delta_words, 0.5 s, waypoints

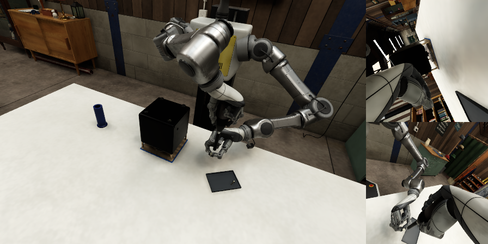R 149 349 462, 0 100 1, 99 -1 14, 26, tips 15 27 134, 27 70 136, 6 70 136, -12 47 60. L 144 518 469, -56 27 -79, 82 5 -57, 0, tips 19 -45 122, 20 -57 123, 7 -48 70, -11 -45 62. Base. Camera 599, 4 62 79, 100 -7 0

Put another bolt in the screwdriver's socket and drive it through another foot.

R left 1 down 10 away 1 ccw 1 close 15t498530490i498486496m500485494r500500500 L left 1 tipaway 0t498496498i501503499m500500500r500500500 B500500500
